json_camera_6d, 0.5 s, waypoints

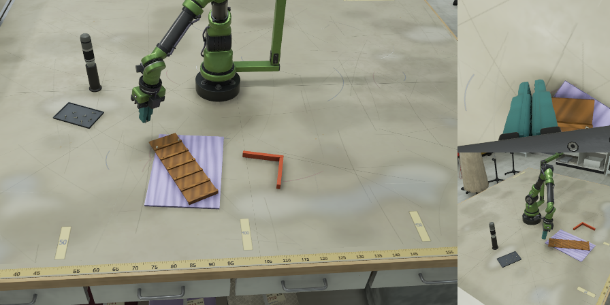R -273 -116 1558, -24 66 71, 76 -32 56, 6. Camera 1079, 2 -73 -68
{"arm": {"position": [-0.273, -0.116, 1.558], "rotation": [-0.599, -0.676, 0.429, 0.763, -0.322, 0.560], "gripper": 0.006}}

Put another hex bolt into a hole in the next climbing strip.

{"arm": {"position": [-0.161, -0.065, 1.524], "rotation": [-0.507, -0.458, 0.730, 0.859, -0.331, 0.390], "gripper": 0.004}}
